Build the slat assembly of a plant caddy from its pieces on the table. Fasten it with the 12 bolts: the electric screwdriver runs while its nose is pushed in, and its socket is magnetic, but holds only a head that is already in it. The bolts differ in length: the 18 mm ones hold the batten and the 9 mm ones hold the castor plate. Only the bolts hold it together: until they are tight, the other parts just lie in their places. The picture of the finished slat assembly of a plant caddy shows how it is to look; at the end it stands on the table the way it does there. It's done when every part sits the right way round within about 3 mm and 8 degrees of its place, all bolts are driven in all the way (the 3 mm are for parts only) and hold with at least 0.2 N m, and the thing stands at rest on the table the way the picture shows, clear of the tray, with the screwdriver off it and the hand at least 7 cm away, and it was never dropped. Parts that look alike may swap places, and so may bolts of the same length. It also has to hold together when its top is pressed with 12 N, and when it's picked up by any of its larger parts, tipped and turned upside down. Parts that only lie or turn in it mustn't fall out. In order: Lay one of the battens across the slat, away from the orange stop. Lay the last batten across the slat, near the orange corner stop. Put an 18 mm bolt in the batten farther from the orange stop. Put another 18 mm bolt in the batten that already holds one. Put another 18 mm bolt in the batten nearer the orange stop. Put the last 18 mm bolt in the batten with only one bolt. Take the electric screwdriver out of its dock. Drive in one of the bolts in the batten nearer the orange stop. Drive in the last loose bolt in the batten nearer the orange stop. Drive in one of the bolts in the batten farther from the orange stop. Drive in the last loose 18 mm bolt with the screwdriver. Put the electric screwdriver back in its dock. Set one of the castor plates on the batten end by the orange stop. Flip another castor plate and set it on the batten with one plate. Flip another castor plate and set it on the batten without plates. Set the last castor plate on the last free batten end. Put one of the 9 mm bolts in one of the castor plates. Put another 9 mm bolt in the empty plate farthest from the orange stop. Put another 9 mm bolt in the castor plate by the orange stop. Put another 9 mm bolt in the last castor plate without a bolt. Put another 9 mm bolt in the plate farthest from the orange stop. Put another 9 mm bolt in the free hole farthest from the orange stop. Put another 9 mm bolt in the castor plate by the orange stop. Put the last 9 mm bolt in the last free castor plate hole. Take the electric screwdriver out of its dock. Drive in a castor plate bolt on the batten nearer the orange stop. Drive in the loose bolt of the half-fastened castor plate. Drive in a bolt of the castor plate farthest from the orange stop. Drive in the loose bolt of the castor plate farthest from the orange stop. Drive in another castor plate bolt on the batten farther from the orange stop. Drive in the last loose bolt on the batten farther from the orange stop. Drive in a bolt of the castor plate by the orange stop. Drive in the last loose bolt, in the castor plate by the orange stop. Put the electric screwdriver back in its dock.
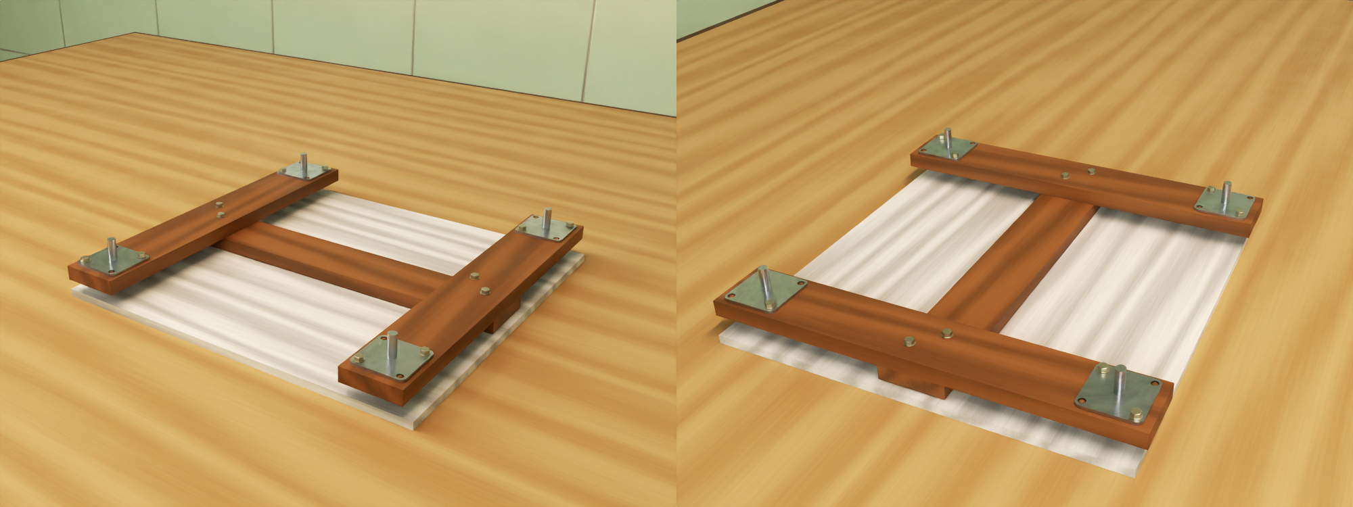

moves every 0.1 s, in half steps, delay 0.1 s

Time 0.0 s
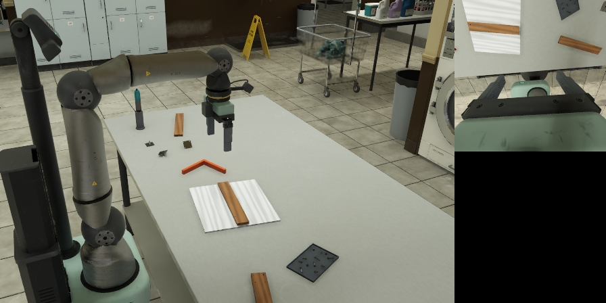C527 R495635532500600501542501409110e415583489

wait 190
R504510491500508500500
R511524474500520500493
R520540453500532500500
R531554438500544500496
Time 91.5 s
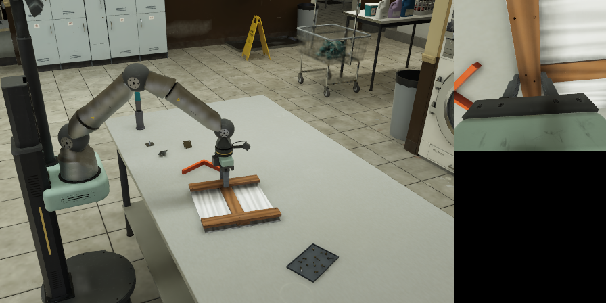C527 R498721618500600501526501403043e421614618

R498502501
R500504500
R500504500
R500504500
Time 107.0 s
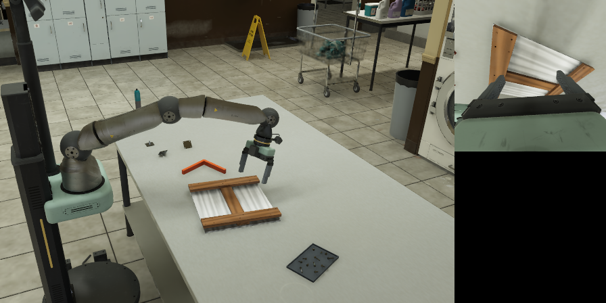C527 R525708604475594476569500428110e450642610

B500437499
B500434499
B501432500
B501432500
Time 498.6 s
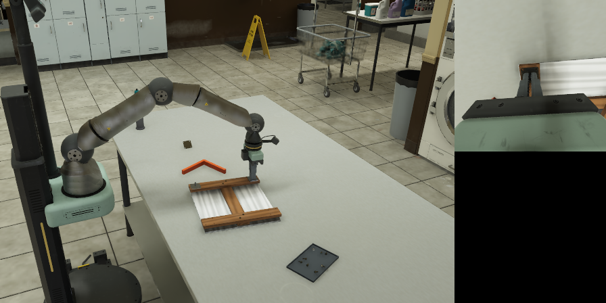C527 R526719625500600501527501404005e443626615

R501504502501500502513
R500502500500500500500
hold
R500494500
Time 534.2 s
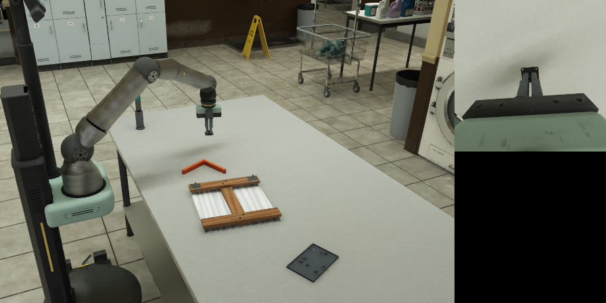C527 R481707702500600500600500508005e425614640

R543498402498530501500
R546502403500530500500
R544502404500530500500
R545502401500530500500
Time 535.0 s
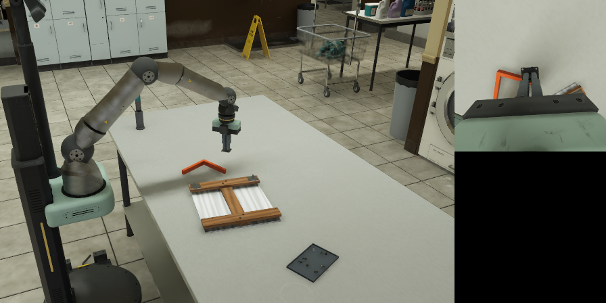C527 R501707661499600500593501465005e428610623

R544498404499530498500
R547498405497530499500
R548500407498528501500
R546500403500530500500
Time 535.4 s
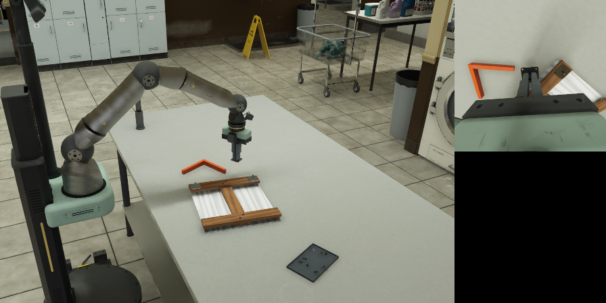C527 R511706639499600500583501444005e431612616

R545500401502530499500
R544500400500530500500
R543500402500530500500
R546500403499530498500
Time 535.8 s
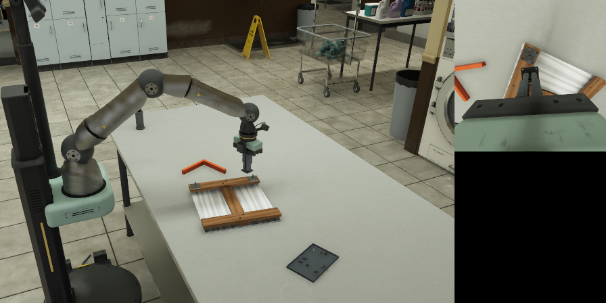C527 R521706617499600501567501426005e436617608

R545500401499530498500
R543504402500530500500
R543504405500528500500
R541504415500526500500
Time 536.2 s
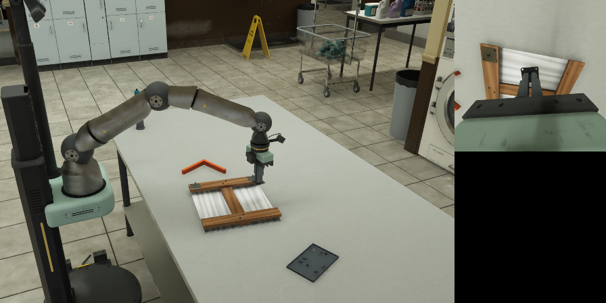C527 R532707592499600501546501411005e444628598

R534506428499524498500
R524518447499522498500
R516528467500518500500
R510528481500514500500
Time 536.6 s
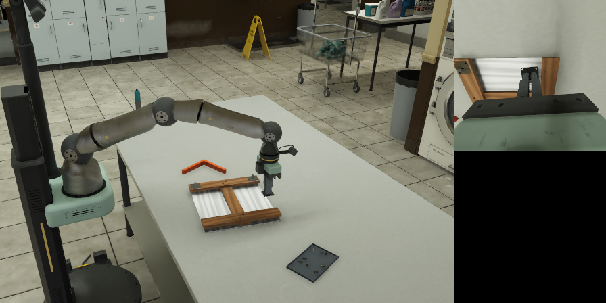C527 R538710580499600501531501405005e449639593

R505520488499508498500
R502508495499504498500
R500502500
hold
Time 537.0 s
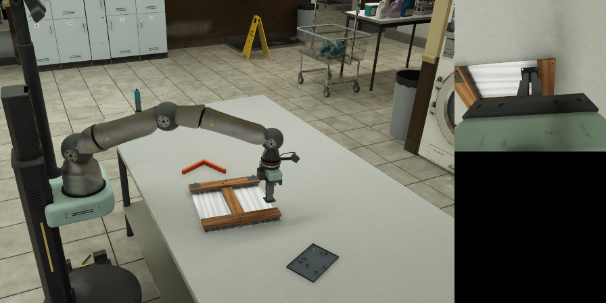C527 R539713578500600501526501404005e450640592

hold
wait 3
R500500500501500502500
hold
hold
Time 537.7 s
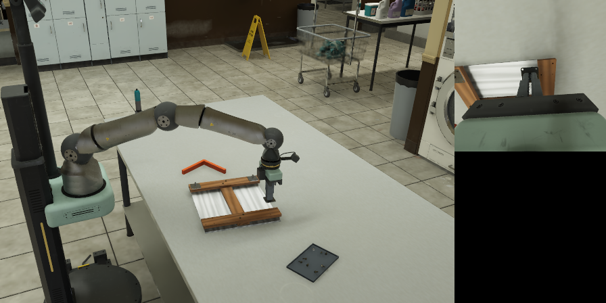C527 R539713579500600501527501404005e450641592

hold
hold
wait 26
R502504487
R511510469
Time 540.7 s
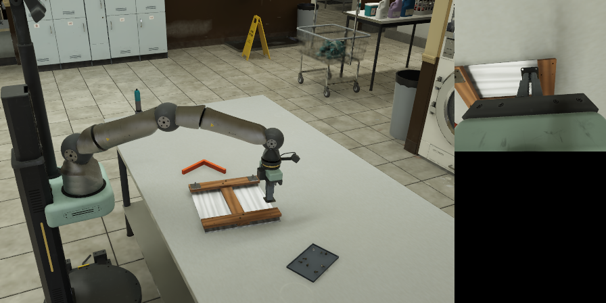C527 R539713578499600501527501404005e450642592

R514516459
R512518459
R510516472499500498500
R506516486
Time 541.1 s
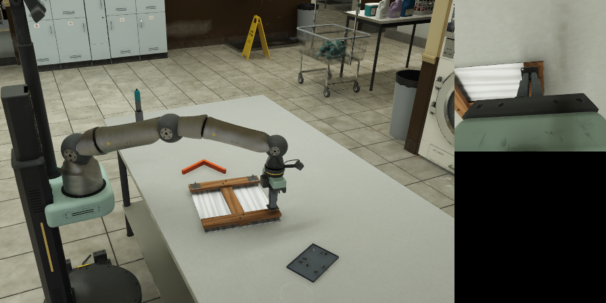C527 R541717570500600501527501404005e453651587

R502512492
R500510496
R500508500
R500508500
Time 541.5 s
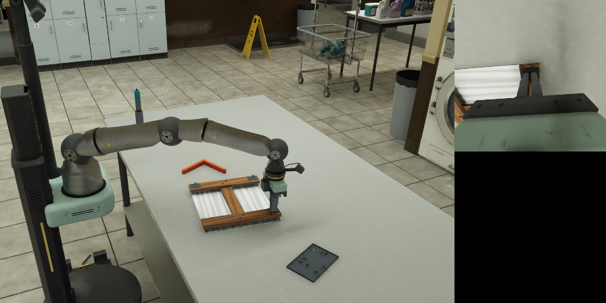C527 R542718569500600501527501404005e453652587

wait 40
R500506500
R500502500
R500498500
hold
R498500501
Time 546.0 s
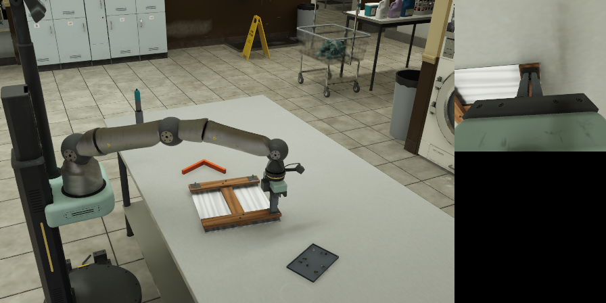C527 R542718568500600501527501404005e453652587

R498502501
R498504501
R500506500
hold
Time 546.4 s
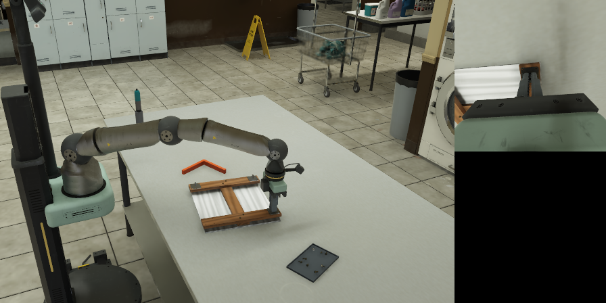C527 R541719569500600501527501404005e453651587

hold
hold
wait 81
R501504502500500500514
hold
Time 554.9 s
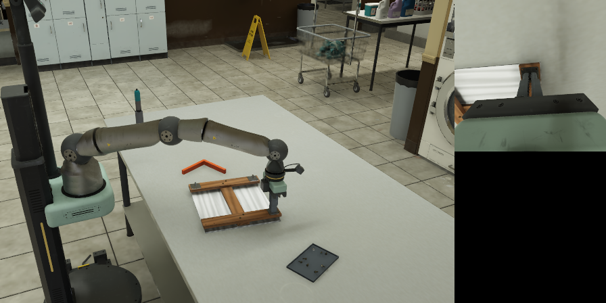C527 R541719569500600501527501404006e453652587

hold
hold
R499492498
R497474499
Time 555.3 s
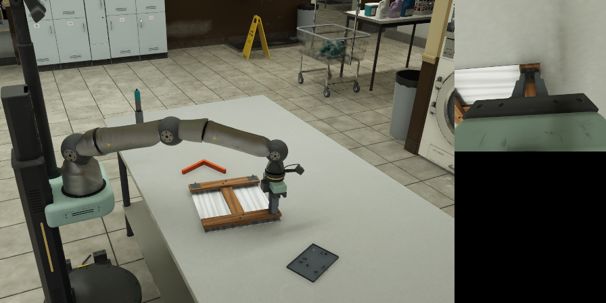C527 R542719569500600501527501404019e453652587

R488462499500502500517
R465464498500506500500
R446474497500510500533
R443486499500512500500
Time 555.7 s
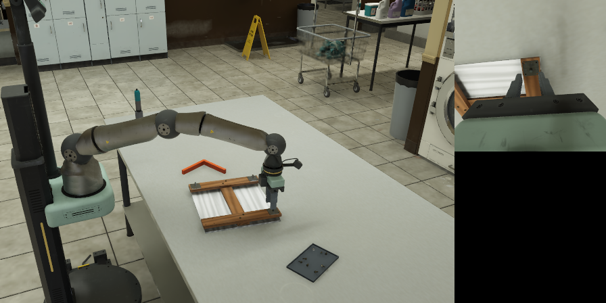C527 R536712568500600501523501403050e447636587

R451498501500510500506
R464500501500506500500
R480500501501504502500
R492500502
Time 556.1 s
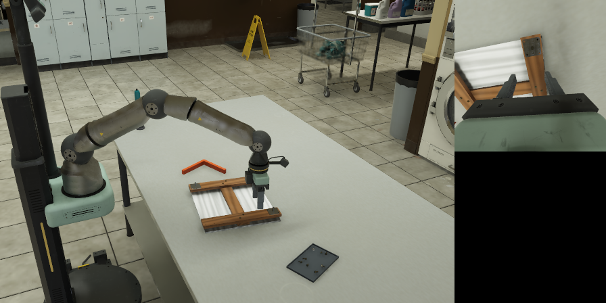C527 R527711568500600501517501401060e442627588

hold
R500500500
hold
hold
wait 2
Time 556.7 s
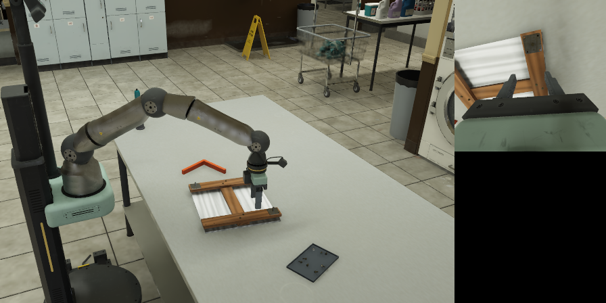C527 R526711569500600501517501401060e442627588

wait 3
B500496500
B500489500
B500480500
B500471500
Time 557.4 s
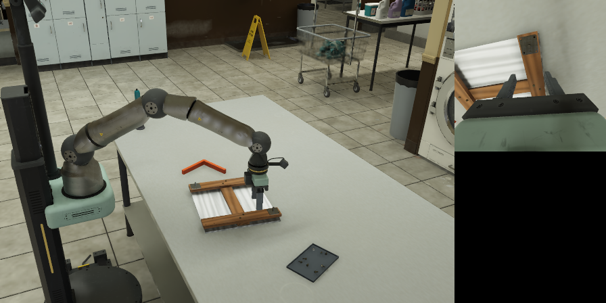C527 R527711566500600501517501401060e442627586

B501463500
B501457499
B500451499
B501445500
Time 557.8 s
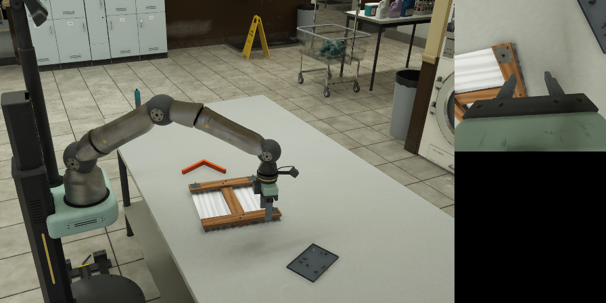C527 R536711547500600501516501401060e451627567

B502440500
B501437500
B500434500
B501433499
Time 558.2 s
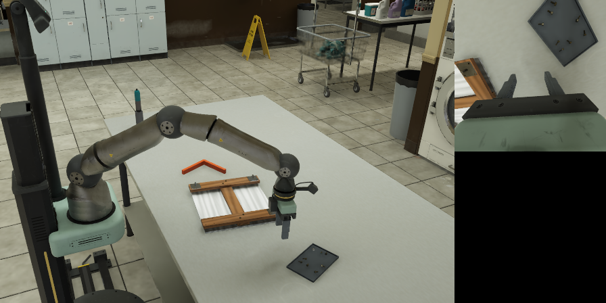C527 R546711525500600501516501401060e460627548

B502432499
B501433500
B501434500
B501437499
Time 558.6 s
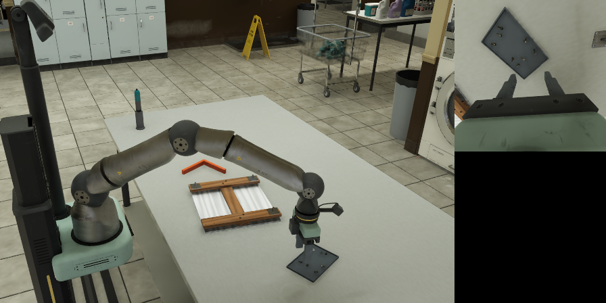C527 R559711497500600501516501401060e473627520

B501441499
B502445500
B501451500
B500458500
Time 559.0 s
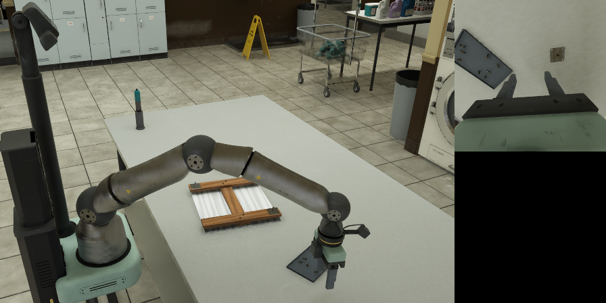C527 R571711471500600501516501401060e487627491

B501465500
B501472500
B500481500
B500490500
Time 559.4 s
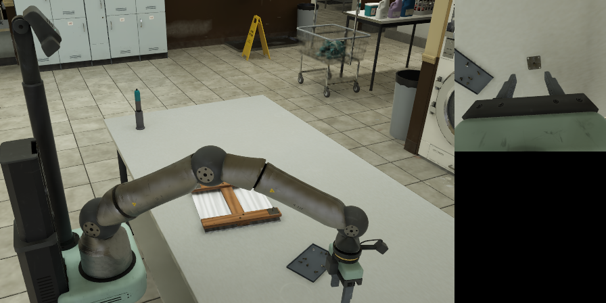C527 R576711459500600501516501401060e492627479

hold
hold
hold
hold
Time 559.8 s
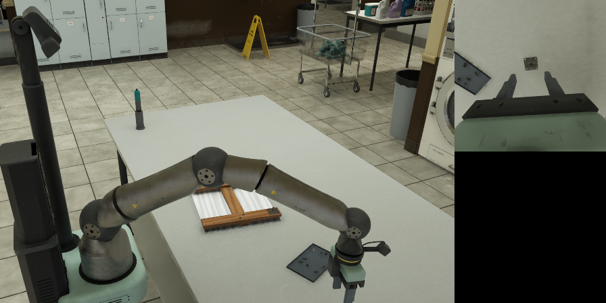C527 R577711459500600501516501401060e492627479

hold
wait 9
R502506499
R504514495
R504514495
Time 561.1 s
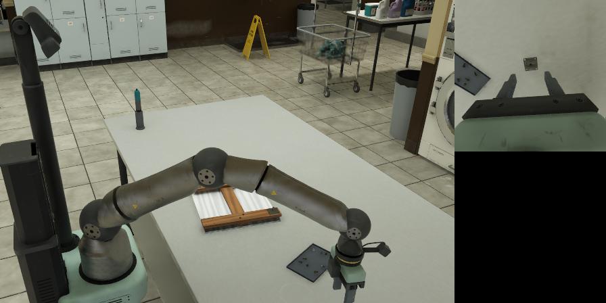C527 R577713458500600501516501401060e493628478

hold
hold
hold
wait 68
R500502500500498500479
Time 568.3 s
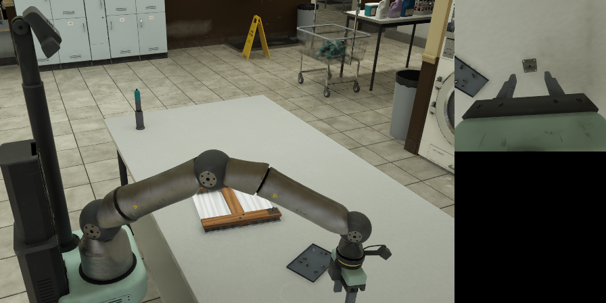C527 R577713458500600501516501401060e493628478

R503512501
R504528500500496500477
R507536501
R505534502500496500500
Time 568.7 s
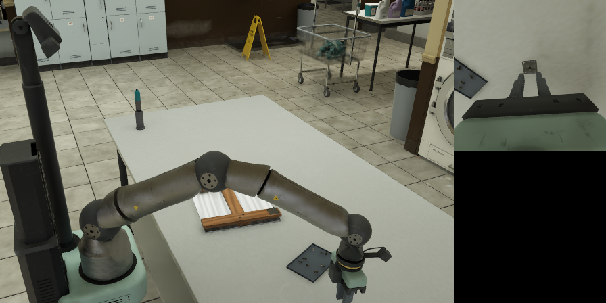C527 R578716458500600501518501402022e494630478

R504530503
R498530501
R500524500
R502516499
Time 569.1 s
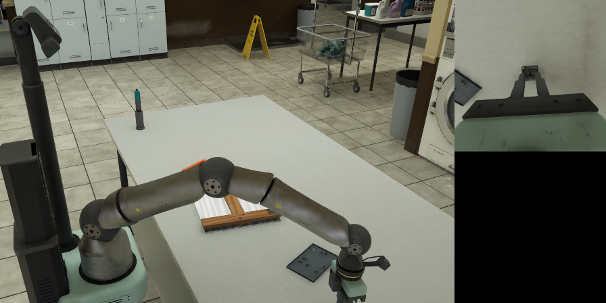C527 R578724458499600501520501402022e496634478

hold
hold
R500500500500500500478
hold
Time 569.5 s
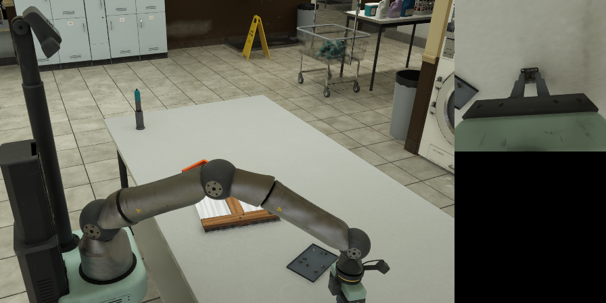C527 R579726458500600501520501402022e497634478

hold
hold
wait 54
R496482502
R494458506500498500500
